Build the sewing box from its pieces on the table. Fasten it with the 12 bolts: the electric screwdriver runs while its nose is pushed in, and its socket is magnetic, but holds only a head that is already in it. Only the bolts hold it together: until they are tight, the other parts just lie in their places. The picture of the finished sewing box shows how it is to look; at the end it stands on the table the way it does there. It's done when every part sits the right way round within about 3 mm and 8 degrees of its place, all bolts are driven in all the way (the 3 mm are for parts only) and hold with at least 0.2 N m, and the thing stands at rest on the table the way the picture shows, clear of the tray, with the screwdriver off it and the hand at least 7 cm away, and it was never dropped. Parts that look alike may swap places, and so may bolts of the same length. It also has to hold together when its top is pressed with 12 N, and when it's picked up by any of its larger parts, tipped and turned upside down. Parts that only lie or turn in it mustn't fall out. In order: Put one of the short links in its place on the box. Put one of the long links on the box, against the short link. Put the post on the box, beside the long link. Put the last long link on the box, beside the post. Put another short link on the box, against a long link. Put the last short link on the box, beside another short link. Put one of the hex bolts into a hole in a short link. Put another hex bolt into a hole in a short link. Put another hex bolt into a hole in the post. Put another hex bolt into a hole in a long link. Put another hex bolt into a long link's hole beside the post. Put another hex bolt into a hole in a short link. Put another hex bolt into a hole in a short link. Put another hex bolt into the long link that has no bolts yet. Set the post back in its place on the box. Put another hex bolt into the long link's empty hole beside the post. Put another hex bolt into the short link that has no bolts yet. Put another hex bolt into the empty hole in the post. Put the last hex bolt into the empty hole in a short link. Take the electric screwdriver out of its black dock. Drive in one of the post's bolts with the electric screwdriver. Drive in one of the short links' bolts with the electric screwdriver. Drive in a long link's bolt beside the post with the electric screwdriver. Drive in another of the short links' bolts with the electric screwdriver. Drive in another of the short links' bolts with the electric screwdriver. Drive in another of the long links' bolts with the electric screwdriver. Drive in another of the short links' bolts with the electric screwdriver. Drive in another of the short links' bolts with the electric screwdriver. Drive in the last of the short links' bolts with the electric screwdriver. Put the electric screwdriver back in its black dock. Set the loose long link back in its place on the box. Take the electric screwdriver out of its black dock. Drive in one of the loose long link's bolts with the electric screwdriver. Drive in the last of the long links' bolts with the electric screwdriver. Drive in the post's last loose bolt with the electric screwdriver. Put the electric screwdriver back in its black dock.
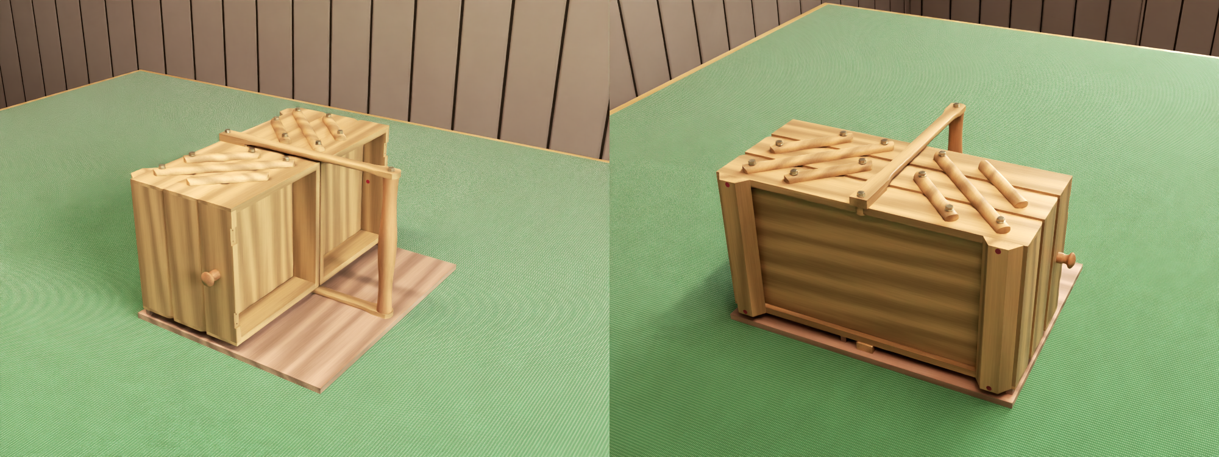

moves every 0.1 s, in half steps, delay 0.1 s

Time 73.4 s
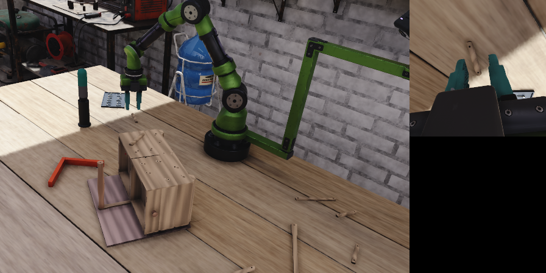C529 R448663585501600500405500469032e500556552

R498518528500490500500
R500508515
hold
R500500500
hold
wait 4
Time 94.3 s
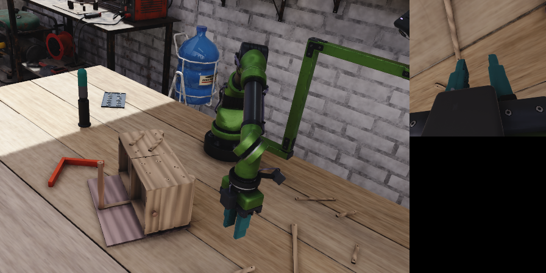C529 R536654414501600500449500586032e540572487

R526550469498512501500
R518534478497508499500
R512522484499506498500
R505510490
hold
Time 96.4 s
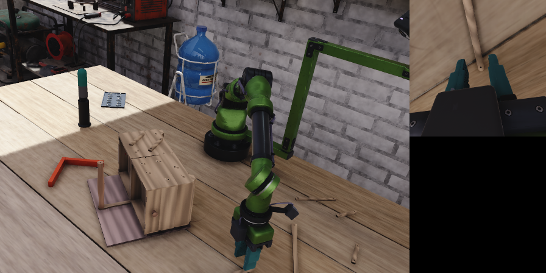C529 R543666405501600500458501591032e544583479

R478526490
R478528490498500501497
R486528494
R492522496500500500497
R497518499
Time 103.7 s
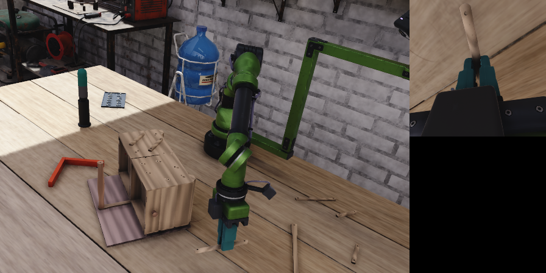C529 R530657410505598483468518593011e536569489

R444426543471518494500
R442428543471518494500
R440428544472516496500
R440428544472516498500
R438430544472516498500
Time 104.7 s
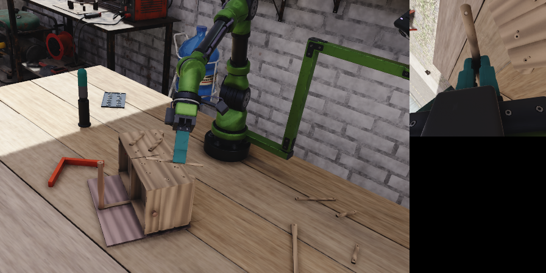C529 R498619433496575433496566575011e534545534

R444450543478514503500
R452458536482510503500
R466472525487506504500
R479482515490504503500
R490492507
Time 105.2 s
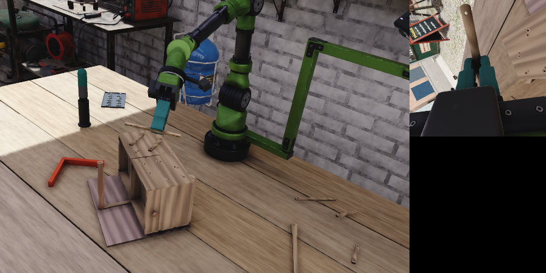C529 R484606444486560421501580560011e539544544

hold
hold
hold
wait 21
R501502504504496499500
R500506508508490498500
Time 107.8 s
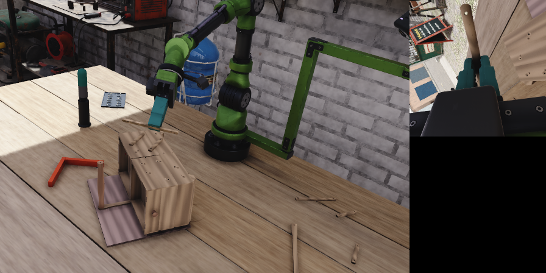C529 R483605445485558420501581559011e539544545

R499510517512484498500
R501514523516478499500
R500516527520474498500
R501518529520470498500
R499518532521470500500
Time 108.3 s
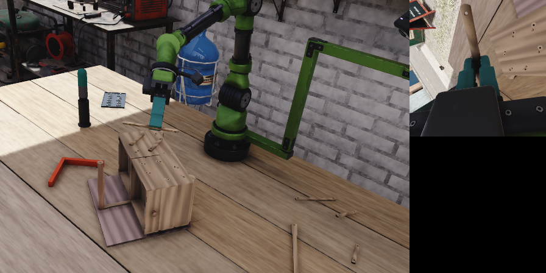C529 R483608449499568427492573568011e537544543

R497518532521470502500
R497518532522470504500
R497518530522470504500
R494516529523470506500
R492516530521470508500
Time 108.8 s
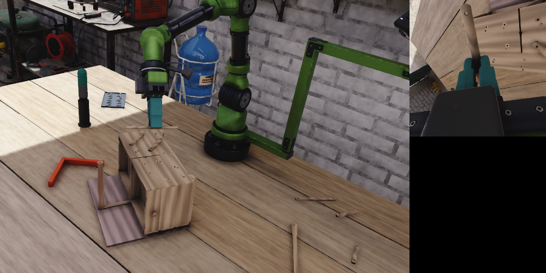C529 R482613458515581444470558576011e531545537

R495516531519470509500
R495516531519470509500
R495516531520470511500
R496516533520472511500
R495514531518470511500
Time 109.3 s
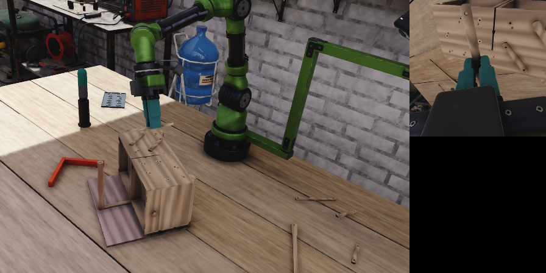C529 R481617466521591465445541573011e528546533

R493514531517470514500
R491514530515470514500
R491514530515470514500
R491514530515470516500
R490514528514470517500
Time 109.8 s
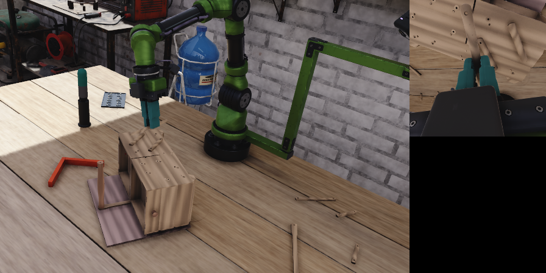C529 R479621475516597485423522560011e527546532

R489516526512470517500
R489518526512472517500
R492524521509478514500
R494530514505484511500
R498530507504490507500
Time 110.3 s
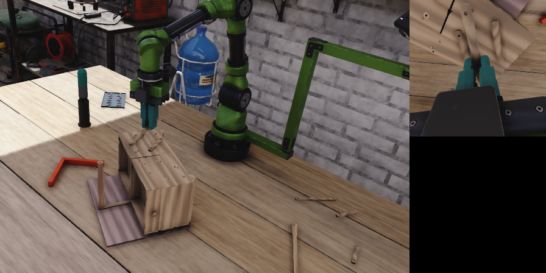C529 R476626482503600498408504539011e529546533

R499526503
R500516500500500500500
hold
hold
hold
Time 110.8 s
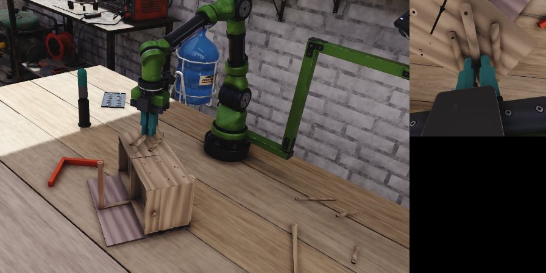C529 R476631483501600500406501535011e528546532

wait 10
R500510500
R498520501
R498524501500498500500
R498520501
R500514500
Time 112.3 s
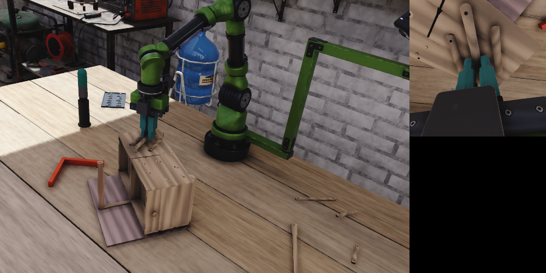C529 R475634483501600500406501535011e527546532

R500508500
R500504500
R500502500
R500502500
R500502500
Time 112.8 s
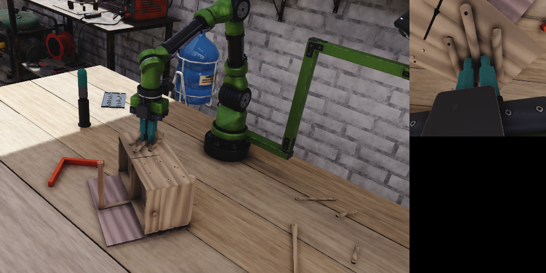C529 R475637483501600500406501535011e527547531

R500502500
R500502500
hold
R500502500
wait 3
R500502500
hold
R500500500500500500514
R500500500500500500510
R500498500
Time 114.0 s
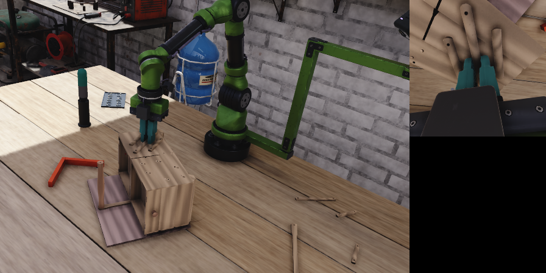C529 R475637483501600500406501535011e527547531

hold
hold
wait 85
R500498500
R500486500
R504470499500500500511
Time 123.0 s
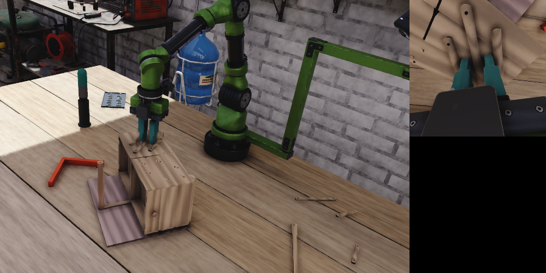C529 R475637483501600500406501535021e527547531

R524462484
R549462468500498500500
R570468455500496500500
R580476448500496500500
R586486446500496500500
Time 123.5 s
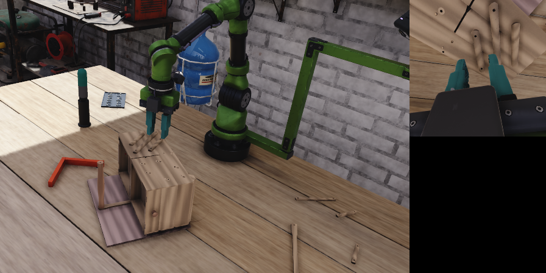C529 R485628477500600500406500533032e531545534

R588496447499496498500
R590508453499496498500
R589520457500496500500
R589528464500496500500
R588534466499496498500
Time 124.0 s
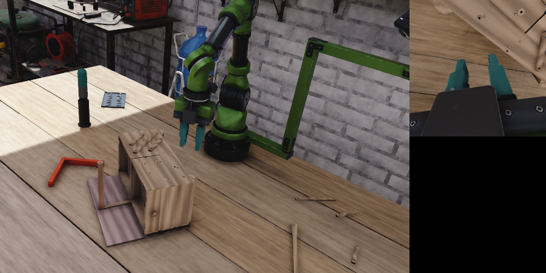C529 R508628464500600500405500530032e535545532

R585540471499496498500
R585542471500496500500
R585542471500496500500
R585542469
R585544469497496499500
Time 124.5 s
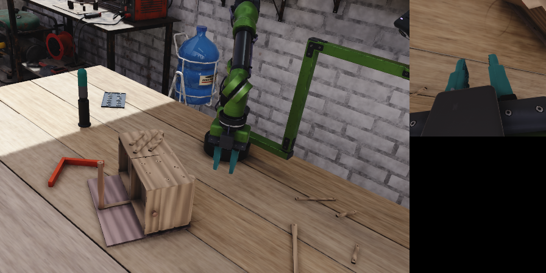C529 R531639456500600501404500526032e536547525

R587544469497494499500
R587544471
R587544471500496500500
R587542471500496500500
R587542471500496500500e536528449
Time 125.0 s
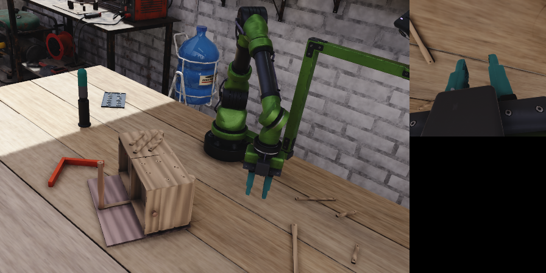C529 R554651448500600500403500523032e540552512

R583540470497496499500
R577538472497496499500
R566534477
R557528480500498500500
R541520485
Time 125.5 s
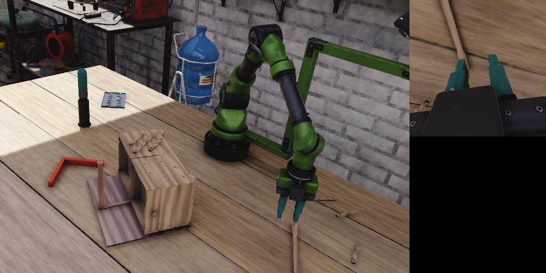C529 R576661441500600500402500520032e549560499

R527514492499498498500
R513508496
R506502498
hold
hold
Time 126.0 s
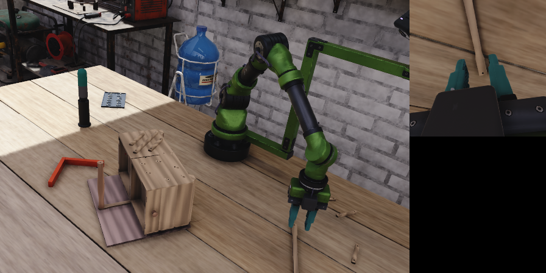C529 R582664438501600500402501519032e552564495

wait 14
R500500500500500500497
R498508492
R496520480
R493530471
R492534467
R494534473500498500497
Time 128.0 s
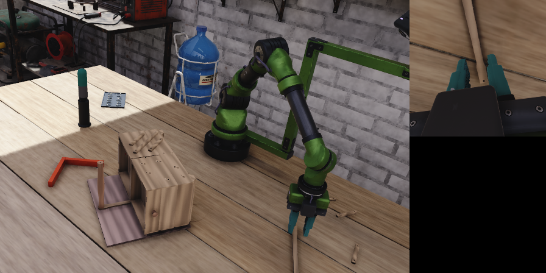C529 R581668435501600500402501519029e552567492

R497528484
R498522492500500500497
R499520496
R499514498498500501497
hold
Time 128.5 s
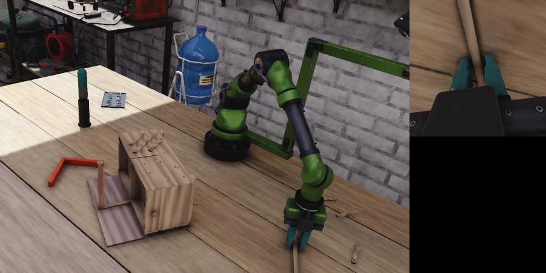C529 R580675430501600500402501518023e553573487

R500504500
R500504500500500500497
hold
R503504501500500500497
hold
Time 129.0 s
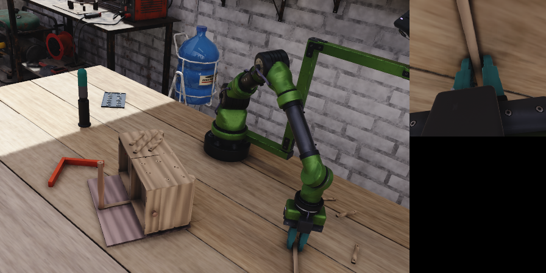C529 R580676430501600500402501518017e553573487

R501504502500500500497
hold
R501504502500500500497
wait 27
R500494500502500499496
R500478500
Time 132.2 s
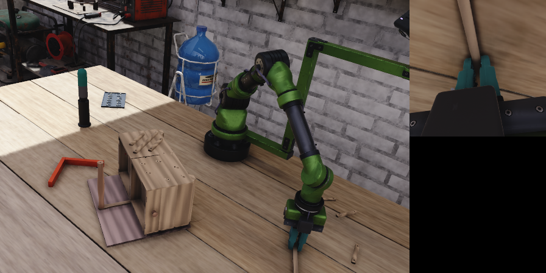C529 R580676430500600500402501518011e553573487

R490456501500504500500
R469440508500510500500
R447432517500516500500
R431430521500520500500
R426430523500522500500
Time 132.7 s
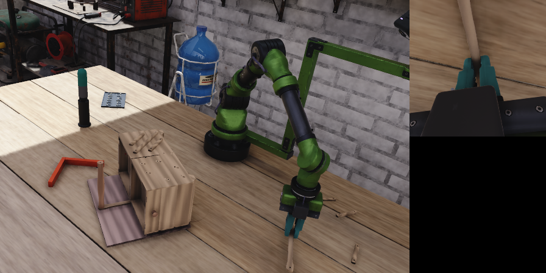C529 R574664432501600500403501525011e549565493

R425432528500522500500
R425434528501524502500
R422436524501524502500
R420438525503522501500
R420440525502522499500
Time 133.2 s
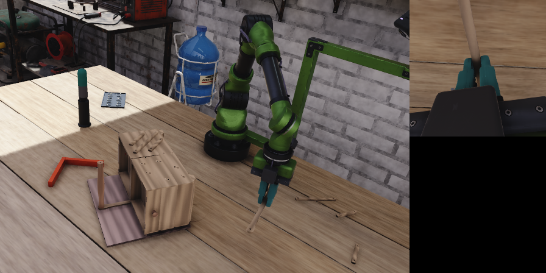C529 R554646439500600499411501545011e542554508

R415444524500524500500
R412446525500524500500
R410450528501524502500
R410458528501524502500
R408468529501526502500
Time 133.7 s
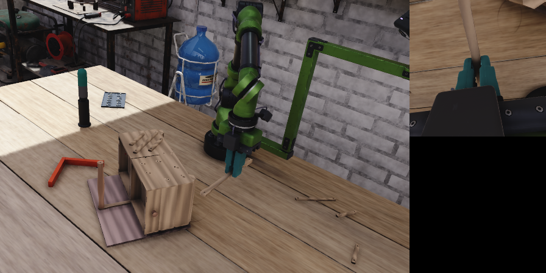C529 R531631446500600499422501563011e537549519

R405476530500526500500
R403482530500524500500
R400490529500524500500
R402496528501524502500
R404500528501522502500
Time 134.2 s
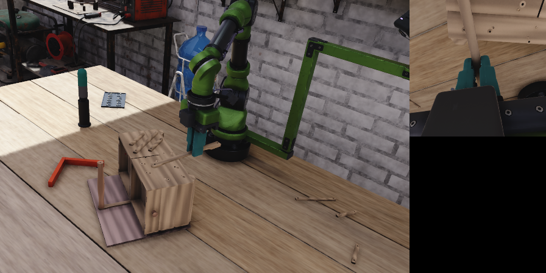C529 R506625453500600499439501579011e533548524

R406500527501522502500
R408500529500522500500
R420508525498518501500
R443522518498514501500
R465530509501508502500
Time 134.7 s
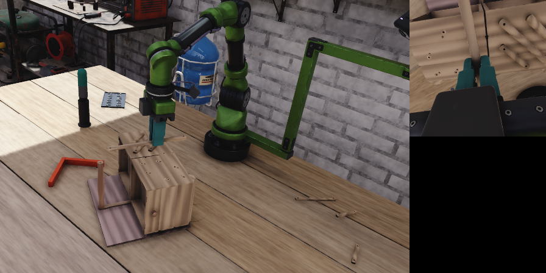C529 R481625461500600499456501590011e527549522

R487530504
R496520501
R500508500
hold
hold
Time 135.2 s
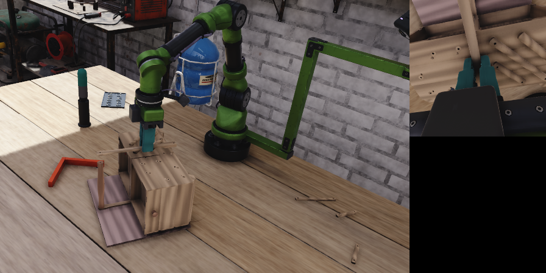C529 R477631462499600499459501591011e524550520

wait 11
R500502500
R500512500
R500522500
R500522500
R498518501
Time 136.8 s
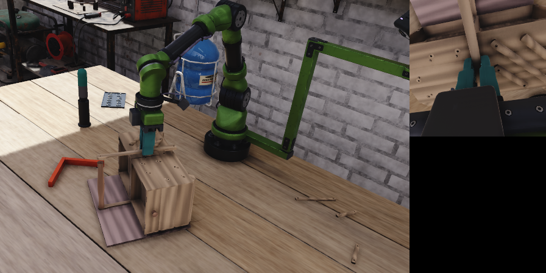C529 R477634462499600499459501591011e524551519

R498512501
R501508502
hold
R500502500
hold
R500502500
